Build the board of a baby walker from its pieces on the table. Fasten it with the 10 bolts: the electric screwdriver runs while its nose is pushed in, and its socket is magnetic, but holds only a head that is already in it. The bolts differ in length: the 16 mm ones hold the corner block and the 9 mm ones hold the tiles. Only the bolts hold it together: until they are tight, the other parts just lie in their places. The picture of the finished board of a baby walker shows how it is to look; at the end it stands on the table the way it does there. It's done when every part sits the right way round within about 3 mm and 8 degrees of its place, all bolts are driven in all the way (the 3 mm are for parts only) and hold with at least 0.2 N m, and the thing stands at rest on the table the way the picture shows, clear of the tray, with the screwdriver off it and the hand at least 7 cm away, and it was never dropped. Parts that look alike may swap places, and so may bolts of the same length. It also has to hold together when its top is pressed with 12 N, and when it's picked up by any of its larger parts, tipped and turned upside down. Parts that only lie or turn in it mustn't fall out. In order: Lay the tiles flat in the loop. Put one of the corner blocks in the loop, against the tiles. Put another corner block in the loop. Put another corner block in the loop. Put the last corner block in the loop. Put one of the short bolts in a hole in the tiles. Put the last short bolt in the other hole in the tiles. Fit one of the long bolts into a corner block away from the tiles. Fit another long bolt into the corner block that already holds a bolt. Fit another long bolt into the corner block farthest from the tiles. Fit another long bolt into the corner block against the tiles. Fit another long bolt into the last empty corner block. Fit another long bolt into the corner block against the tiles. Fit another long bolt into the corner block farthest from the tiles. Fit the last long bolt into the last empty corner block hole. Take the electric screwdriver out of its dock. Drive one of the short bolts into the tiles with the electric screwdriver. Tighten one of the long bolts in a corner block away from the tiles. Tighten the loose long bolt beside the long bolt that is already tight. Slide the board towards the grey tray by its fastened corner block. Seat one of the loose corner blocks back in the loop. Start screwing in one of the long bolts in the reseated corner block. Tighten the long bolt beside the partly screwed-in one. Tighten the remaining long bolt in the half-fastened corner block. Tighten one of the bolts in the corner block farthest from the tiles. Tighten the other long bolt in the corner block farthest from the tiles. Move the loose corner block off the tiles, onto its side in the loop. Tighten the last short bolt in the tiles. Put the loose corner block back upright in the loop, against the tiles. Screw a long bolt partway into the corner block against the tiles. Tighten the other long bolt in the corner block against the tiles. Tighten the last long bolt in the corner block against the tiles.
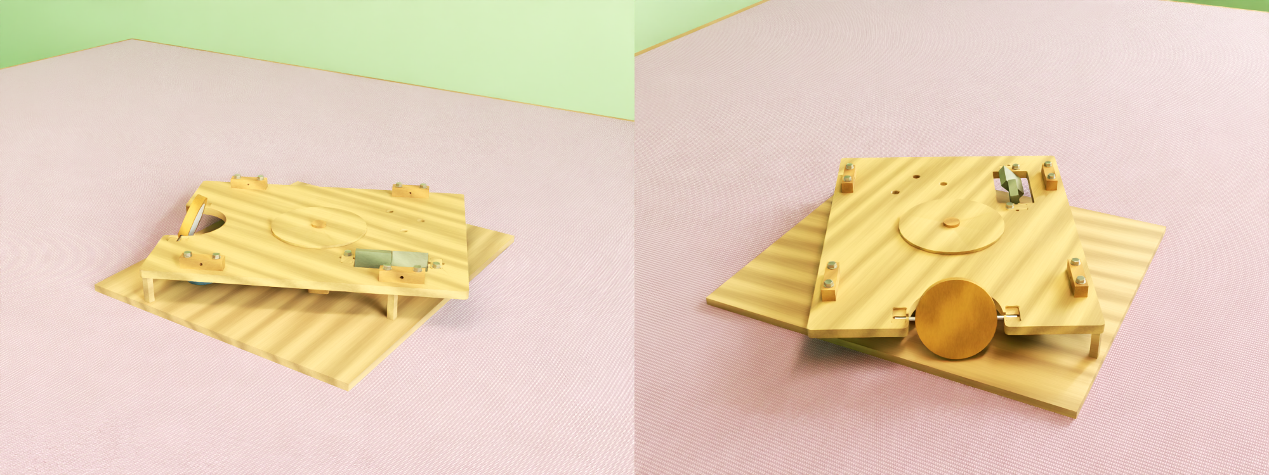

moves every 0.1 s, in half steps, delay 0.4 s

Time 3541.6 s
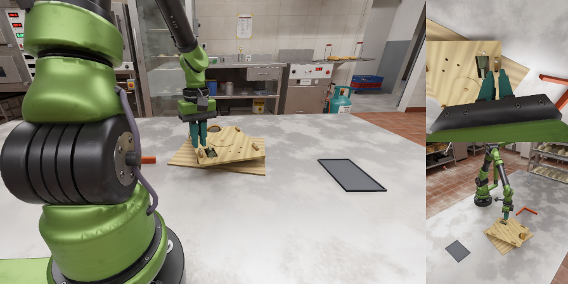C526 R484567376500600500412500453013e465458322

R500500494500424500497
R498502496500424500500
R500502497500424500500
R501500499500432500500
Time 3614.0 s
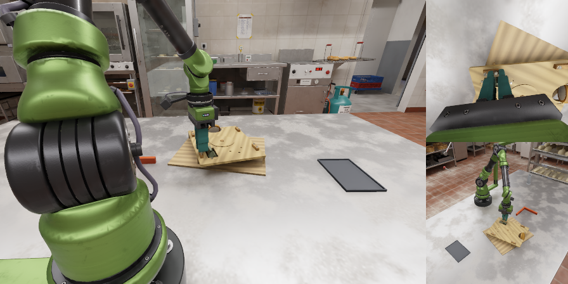C526 R486570376501600500460500592011e452461328

R497500503500422500500
R496500502500422500500
R497500500500422500500
R496500499500420500500
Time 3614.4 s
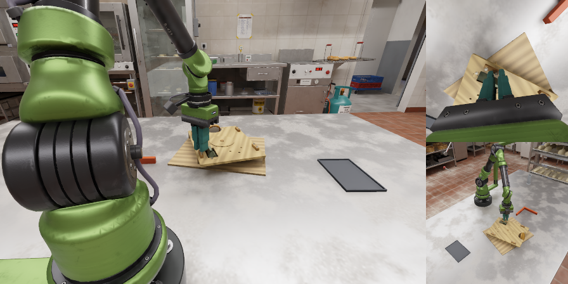C526 R486570376500600500416500555011e457460327

R496500499500422500500
R496500499500422500500
R497500497500422500500
R497500497500422500500
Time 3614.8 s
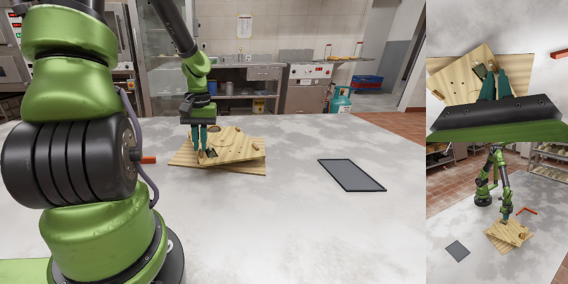C526 R485570377500600500400500500011e460459326

R497500497500422500500
R497500497500422500500
R497500497499422501500
R498500496499422501500
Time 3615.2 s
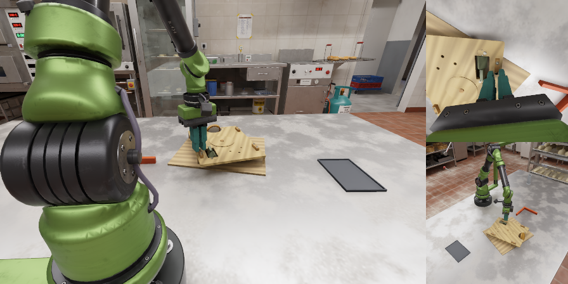C526 R484570376500600500417500445011e463459324

R500500494500422500500
R500500494500422500500
R501500496500420500500
R500498497500428500500
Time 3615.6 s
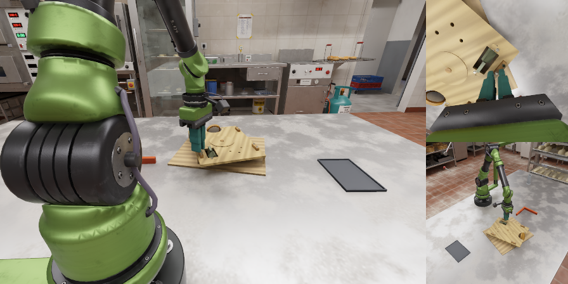C526 R483570376500600500460500408011e466458323

R500498497500444500500
R501500499500464500500
R501500499500484500500
R500500500
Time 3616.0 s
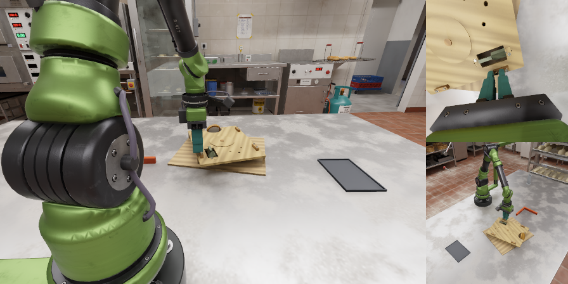C526 R483570375500600499517499402011e469458322

hold
hold
hold
hold
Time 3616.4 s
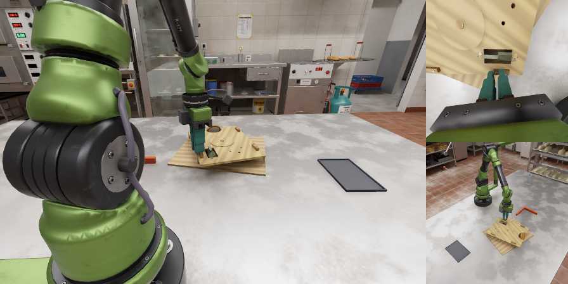C526 R483570374500600499545499411011e471458321

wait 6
R500500500500500500497
hold
hold
hold
R500500500500500500497
hold
R500500500500504500500
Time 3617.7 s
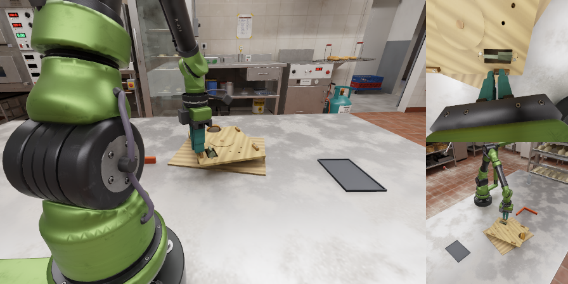C526 R483570374500600499545499411008e471458321

R499500501500518500508
R499500501500538500500e486500503
R497500503500558500500
R499500504500572500500
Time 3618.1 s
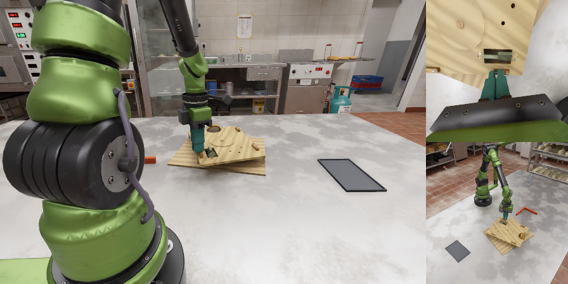C526 R483570374500600499545499410006e471458321

R499500504500578500500
R502500504500578500500
R502500504500578500500
R503500503500578500500
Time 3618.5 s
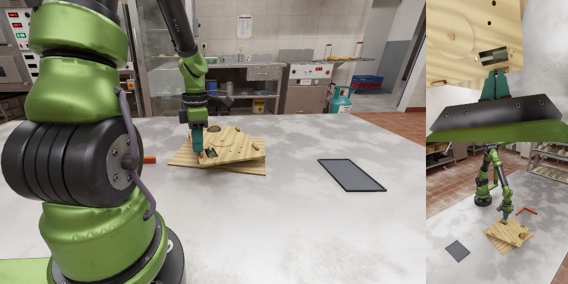C526 R483570375500600500514500401006e468458322

R504500504500578500500
R504500504500578500500
R504500504500578497500
R503500503500578497500
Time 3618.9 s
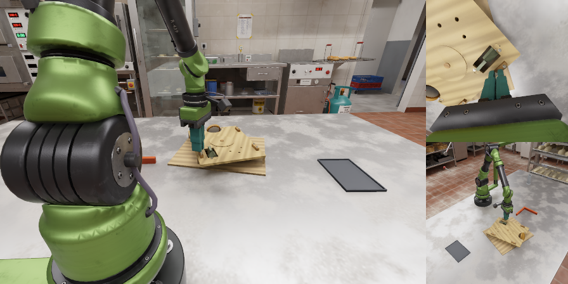C526 R483570376500600500457499410006e466458323

R504500501501578499500
R504500501500578500500
R504500501500578500500
R504500501500580500500e479504508
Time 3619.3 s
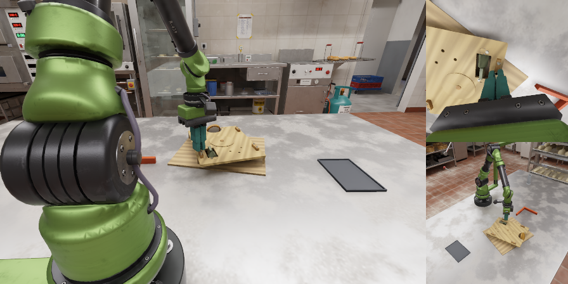C526 R484570376500600499415500448006e464459324

R506500500500578500500
R506500500501578499500
R504500498501578499500
R504500498501578499500
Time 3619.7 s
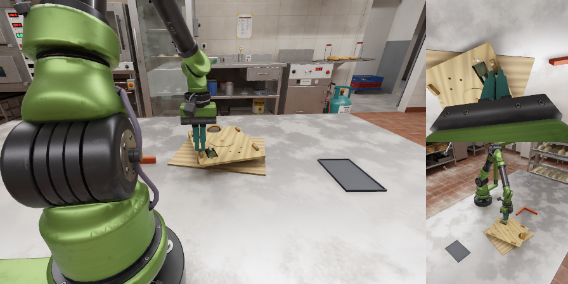C526 R485570376500600500400500503006e461459326

R504500498500578500500
R504500498500578500500
R503502497500578500500
R501502496501578499500e471508508
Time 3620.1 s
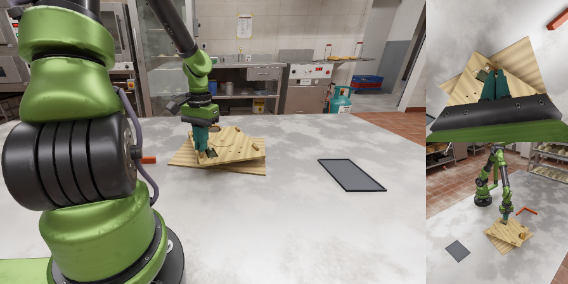C526 R486570376500600500418500558006e457460327

R501502496500578497500
R501502496499574499500
R500502497500560500500
R501502499501540499514
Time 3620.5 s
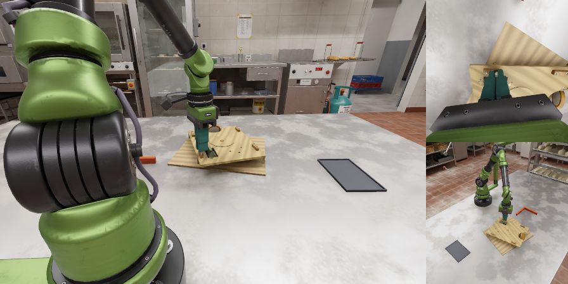C526 R486570376500600500463500593006e453461328

R500502500500520500505
R500502500500506500500
hold
hold
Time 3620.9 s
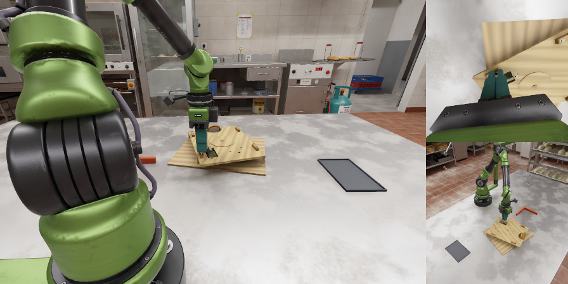C526 R486570375500600500511500599006e448463329

R500500500
R500500500500494500500
R500500500500480500500
R500498500500462500500
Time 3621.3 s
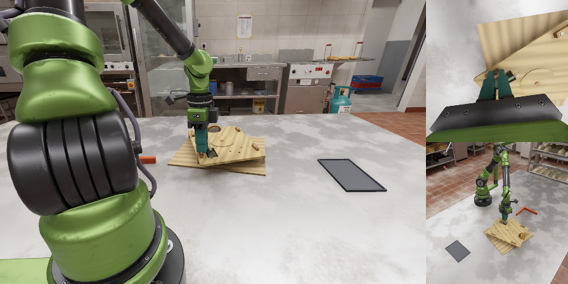C526 R486570375501600500516500599011e447464330

R500498503500442500500
R499500504500428500500
R499500504500422500500
R497500503500422500500
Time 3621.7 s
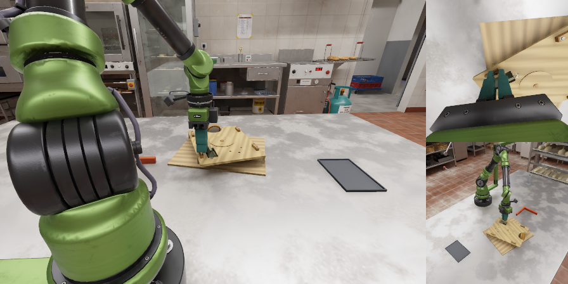C526 R486570375501600500507500600011e447463329

R497500503500422500500
R497500503500422500500
R497500503499422501500
R497500503499422501500
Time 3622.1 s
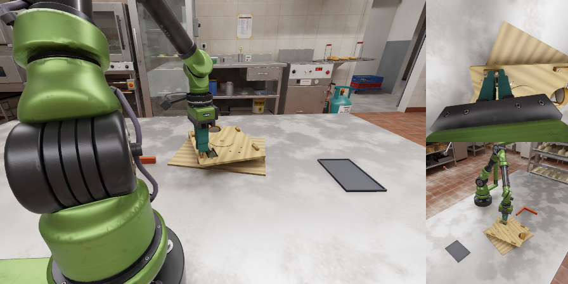C526 R486570376501600500456500590011e452461328

R497500503500422500500
R496498504500422500500
R496500502500422500500
R496500499500422500500
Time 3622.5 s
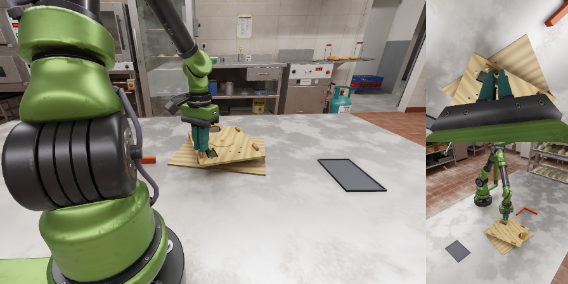C526 R485570376500600500414500551011e457460327

R497500497500422500500
R497500497500422500500
R496500496500422500500
R496500496500422500500
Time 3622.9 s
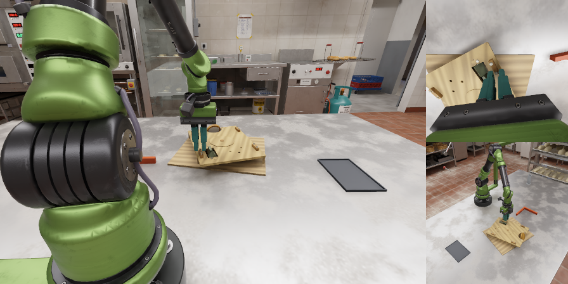C526 R485570377500600500400500495011e461459326

R497500497500422500500e506498497
R499500499500422500500
R499500499499422501500
R500500497499422501500
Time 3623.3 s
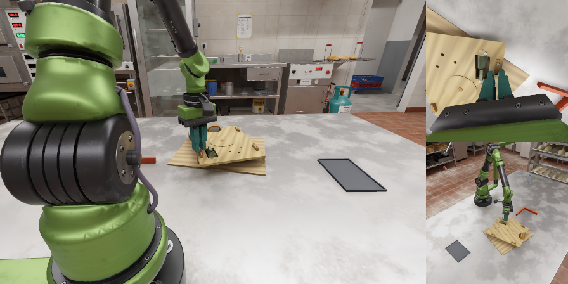C526 R484570376500600500419500441011e464459324

R498500496500422500500
R500500494500420500500
R500498494500422500500
R501498496500426500500
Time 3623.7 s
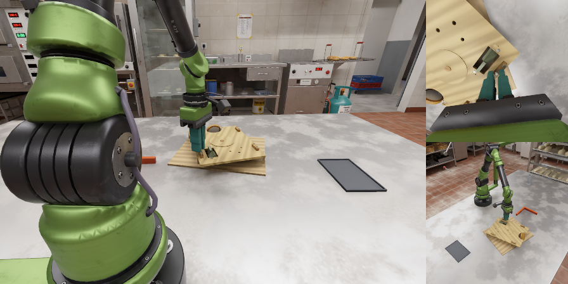C526 R484570376500600499464499407011e466458323

R500500497500440500500
R501500499500460500500
R501500499500480500500
hold
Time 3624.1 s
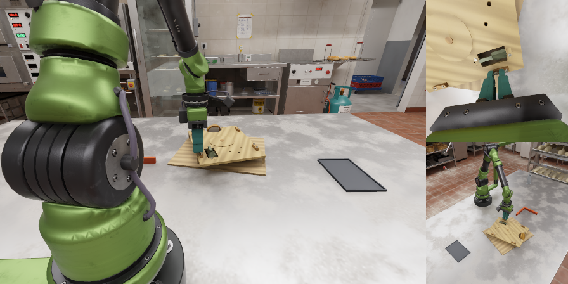C526 R483570374500600499521499402011e469458322

hold
hold
hold
hold
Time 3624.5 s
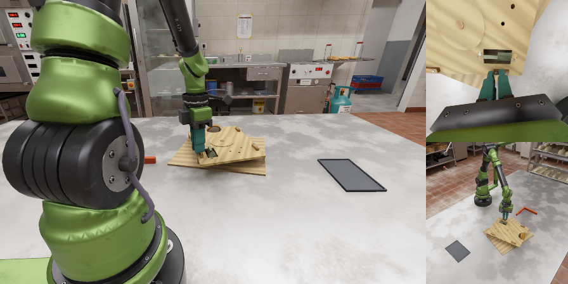C526 R484570374500600499545499411011e470458321

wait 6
R500500500500500500497
hold
hold
R500500500500500500497
hold
hold
hold
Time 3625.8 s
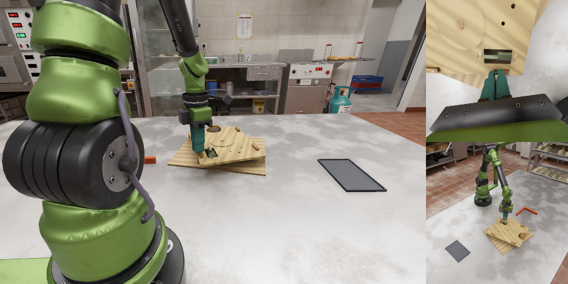C526 R483570374500600499545499411007e470458321

R500500500500514500500
R500500503500530500500
R499500504500550500500
R499500504500568500500
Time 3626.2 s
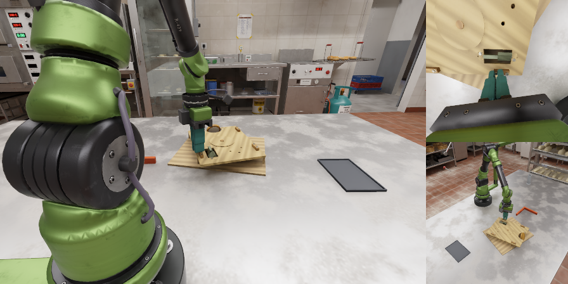C526 R483570374500600499545499411006e470458321

R499500504501576499500
R500500506501578499500
R500500506500578500500
R502500507500578500500
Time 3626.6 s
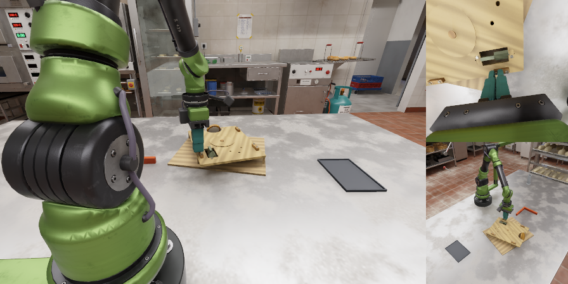C526 R483570375500600499519499402006e469458322

R503500506501578499500
R503500506503578500500
R504502504503578500500e480502507
R504502504501578499500
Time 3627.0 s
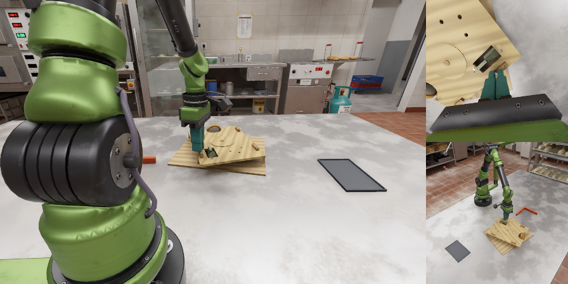C526 R483570375500600499463499407006e467458323

R504502504501578499500
R504502504501580499500
R506502503501580499500
R506500503501578499500
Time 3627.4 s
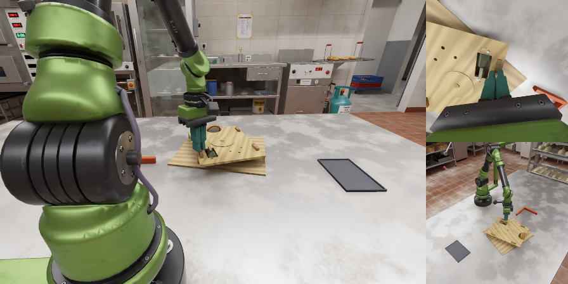C526 R484570376500600499418499443006e464459324

R506502500501578499500
R504502498501578499500
R504502498500578500500
R504502498500578500500
